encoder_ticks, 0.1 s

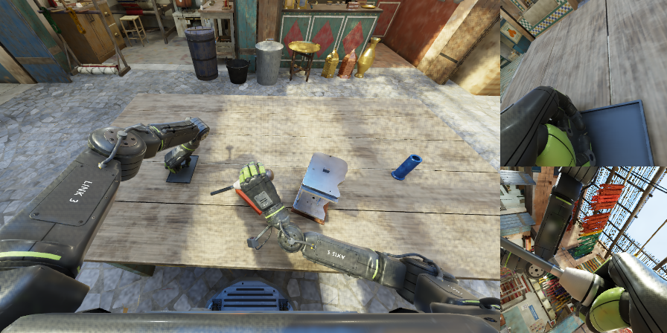R joints 22 33 -70 116 -92 -41 80, 438 12 164, 96 24 -15, -1 55 83, 0, tips 15 42 123, 22 49 125, 4 43 122, -12 47 121, -27 46 108. L joints 82 13 -124 40 87 -92 142, 569 295 1, -2 5 -100, 38 -93 -5, 0, tips 17 -36 105, 18 -58 107, 6 -44 69, -10 -41 61, -21 -40 55. Torso joints 379. Base. Head 0 50. Camera 100 0 583, 64 0 -77, 0 -100 0
2296,2426,1255,3369,1006,1578,2956,0,15,42,123,22,49,125,4,43,122,-12,47,121,-27,46,108,2983,2190,636,2503,3042,998,3666,0,17,-36,105,18,-58,107,6,-44,69,-10,-41,61,-21,-40,55,379,0,0,2048,2049,2616

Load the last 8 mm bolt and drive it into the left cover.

2301,2425,1251,3361,994,1581,2980,0,20,66,112,18,26,113,5,41,121,-12,47,122,-27,44,107,2974,2189,650,2494,3029,997,3664,1,17,-36,106,18,-59,108,6,-44,75,-10,-40,66,-20,-38,58,379,0,0,2048,2049,2616
